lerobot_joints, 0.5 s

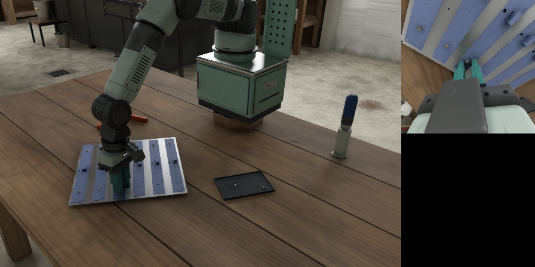R joints -15 69 -10 75 15 38 75, 571 59 22, 0 0 -100, -97 -24 0, 18. Camera 975 748 609, -63 -61 -48, -70 72 0
{"j1.pos": -14.5, "j2.pos": 68.5, "j3.pos": -9.7, "j4.pos": 74.9, "j5.pos": 14.9, "j6.pos": 37.8, "j7.pos": 75.2, "grip.pos": 19}

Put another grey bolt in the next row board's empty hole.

{"j1.pos": -12.4, "j2.pos": 60.7, "j3.pos": -3.6, "j4.pos": 85.2, "j5.pos": 18.4, "j6.pos": 36.2, "j7.pos": 71.7, "grip.pos": 21}
